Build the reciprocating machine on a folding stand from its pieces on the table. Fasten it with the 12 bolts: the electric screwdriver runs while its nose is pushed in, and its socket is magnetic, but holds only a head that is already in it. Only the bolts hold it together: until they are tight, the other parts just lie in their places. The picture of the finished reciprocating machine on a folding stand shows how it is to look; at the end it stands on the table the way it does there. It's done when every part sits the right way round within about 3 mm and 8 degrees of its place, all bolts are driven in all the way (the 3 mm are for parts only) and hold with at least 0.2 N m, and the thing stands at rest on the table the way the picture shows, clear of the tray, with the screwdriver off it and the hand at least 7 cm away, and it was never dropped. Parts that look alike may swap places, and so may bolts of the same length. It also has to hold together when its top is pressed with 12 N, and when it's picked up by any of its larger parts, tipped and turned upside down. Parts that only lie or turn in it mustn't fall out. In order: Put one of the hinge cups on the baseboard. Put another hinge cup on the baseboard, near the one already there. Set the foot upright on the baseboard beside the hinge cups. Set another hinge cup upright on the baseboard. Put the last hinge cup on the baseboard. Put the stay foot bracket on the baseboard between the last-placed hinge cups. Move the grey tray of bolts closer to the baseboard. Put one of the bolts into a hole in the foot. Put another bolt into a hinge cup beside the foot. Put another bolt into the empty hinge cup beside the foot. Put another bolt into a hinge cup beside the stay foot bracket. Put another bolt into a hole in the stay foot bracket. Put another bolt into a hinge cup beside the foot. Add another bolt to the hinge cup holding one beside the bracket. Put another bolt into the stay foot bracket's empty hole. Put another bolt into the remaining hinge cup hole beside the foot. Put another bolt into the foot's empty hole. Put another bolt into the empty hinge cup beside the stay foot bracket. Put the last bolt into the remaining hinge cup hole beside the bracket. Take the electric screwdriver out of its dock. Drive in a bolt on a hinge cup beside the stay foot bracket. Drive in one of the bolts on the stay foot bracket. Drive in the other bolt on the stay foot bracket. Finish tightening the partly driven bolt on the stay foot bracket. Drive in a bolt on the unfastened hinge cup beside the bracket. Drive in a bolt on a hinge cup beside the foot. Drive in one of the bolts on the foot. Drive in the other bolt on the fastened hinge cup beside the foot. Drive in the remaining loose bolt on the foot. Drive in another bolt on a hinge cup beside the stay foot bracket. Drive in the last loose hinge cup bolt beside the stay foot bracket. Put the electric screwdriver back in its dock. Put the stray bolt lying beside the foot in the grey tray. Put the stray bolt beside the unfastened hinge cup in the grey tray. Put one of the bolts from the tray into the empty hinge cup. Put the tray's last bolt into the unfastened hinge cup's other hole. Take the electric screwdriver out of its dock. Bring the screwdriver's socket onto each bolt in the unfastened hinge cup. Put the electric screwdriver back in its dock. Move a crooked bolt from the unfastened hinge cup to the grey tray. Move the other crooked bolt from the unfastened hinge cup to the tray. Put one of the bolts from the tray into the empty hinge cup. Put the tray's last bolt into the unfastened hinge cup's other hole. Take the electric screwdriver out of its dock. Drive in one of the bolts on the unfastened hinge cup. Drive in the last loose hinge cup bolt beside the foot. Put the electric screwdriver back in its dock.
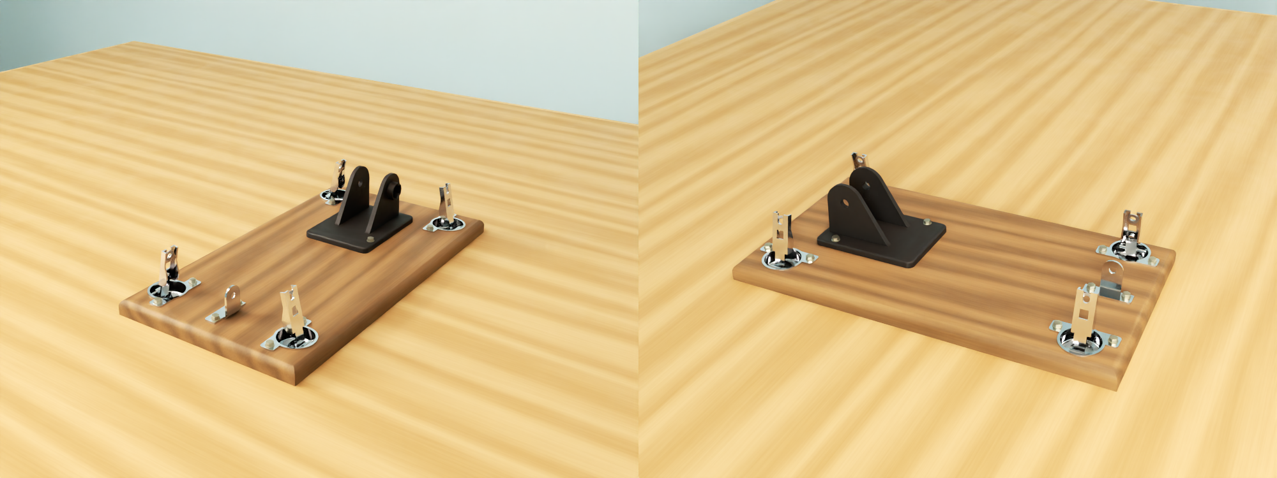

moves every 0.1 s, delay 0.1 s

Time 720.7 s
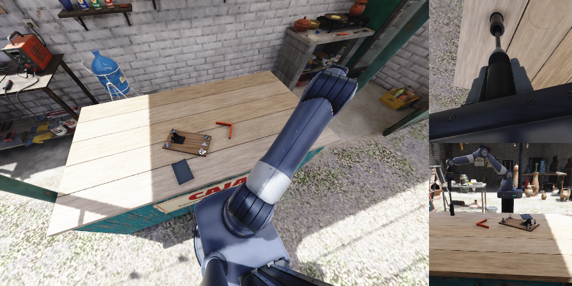C555 R627639402508599512417500556033e571558330

hold
hold
hold
R500497499
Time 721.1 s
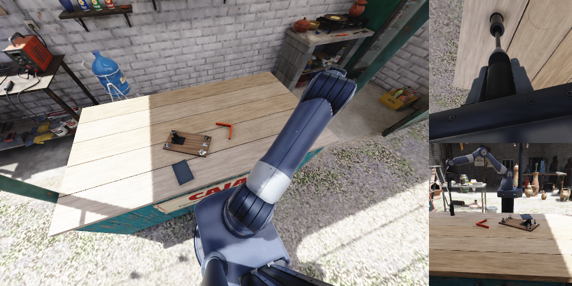C555 R627642402508599512417500556033e572559331

hold
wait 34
R495496499
R490493499
R481492499501499500500
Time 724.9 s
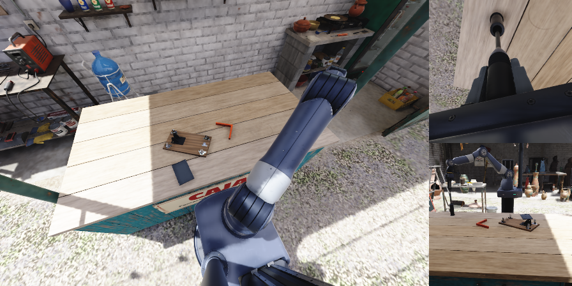C555 R626641402508599512417500556033e571559331

R471494499500497500500
R462496500500494500500
R455499501500491500500
R450501501500489500500
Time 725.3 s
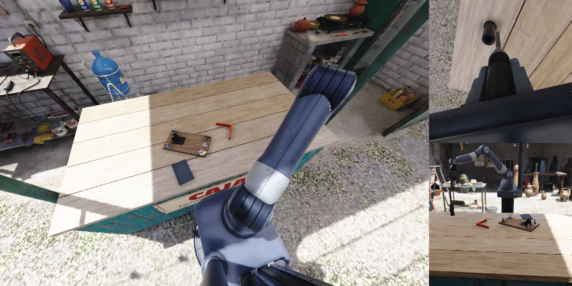C555 R615639402508599513415500552033e565552329

R448502500500488500500
R448503500500487501500
R447503500500486501500
R448504500500486500500
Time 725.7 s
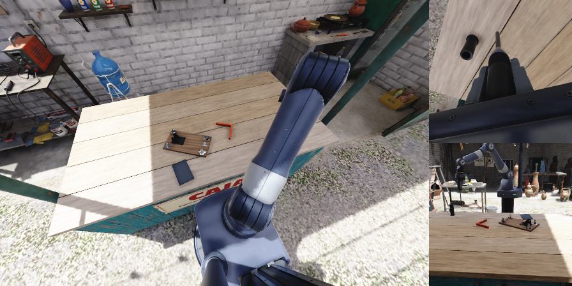C555 R593641403505599514407500536033e555545327

R448504501500486500500
R448505501500486501500
R448506500500486501500
R449506500500485500500
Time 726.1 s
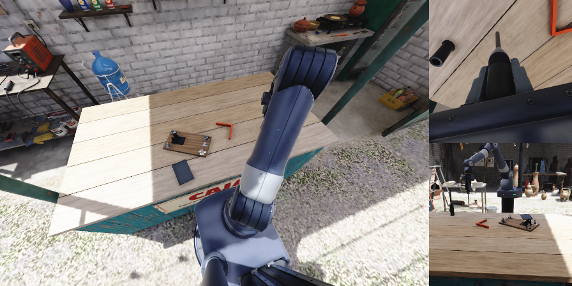C555 R570644403502599515401500515033e545542326

R450505500500485500500
R449506500500485500500
R449505500500486501500
R449506500500486501500
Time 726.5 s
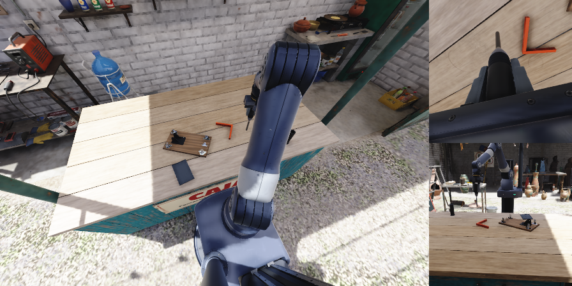C555 R548647403499599515400500493033e536540326

R450507500500486500500
R450508500500485500500
R449508500501485501500
R451508500501486501500
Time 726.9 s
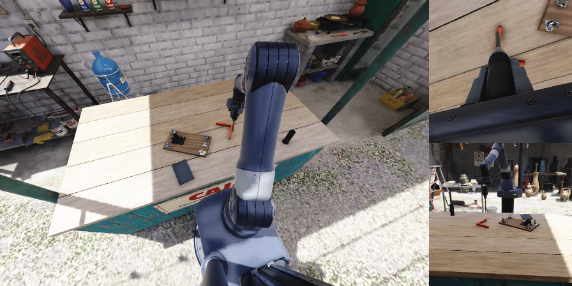C555 R525650403496599514404500471033e528541328

R451508500500487500500
R453508501500488500500
R456509500500489501500
R463508500500491501500
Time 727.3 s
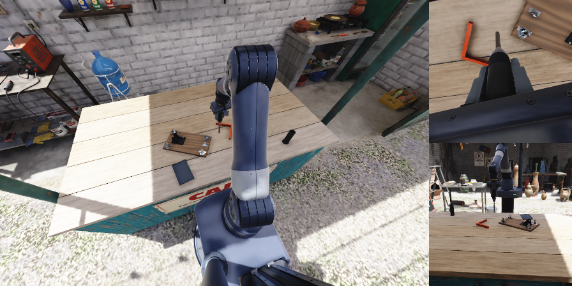C555 R504655404493599513412500452033e518544331

R470508500500493500500
R479506499500496500500
R486505499
R493503499
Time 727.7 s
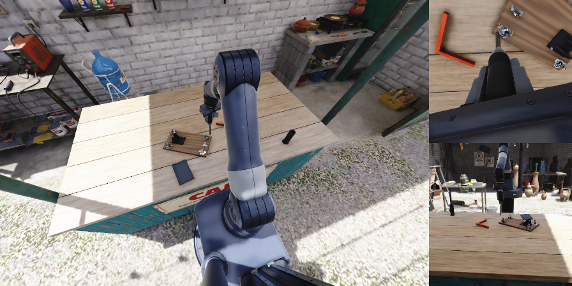C555 R490659404491599512418500443033e512547333

R498501499
hold
hold
hold
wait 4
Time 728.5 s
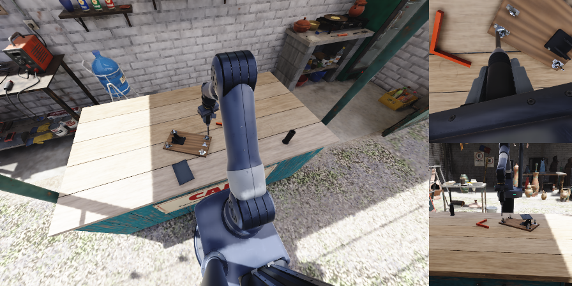C555 R488660404491599512418500443033e511548334

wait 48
R502500498
R504504496
R504508495
R503510497501499500500
R502510499
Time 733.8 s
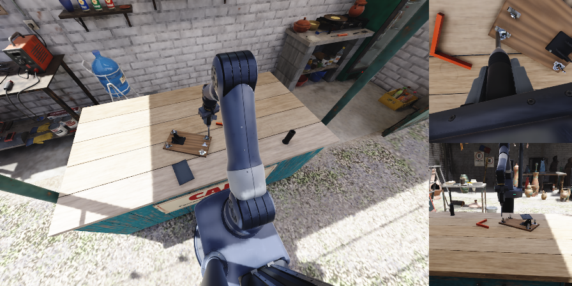C555 R489663403491599512418500443033e511548334

R501509499500500500500
R500507499
R500506499
R501505499
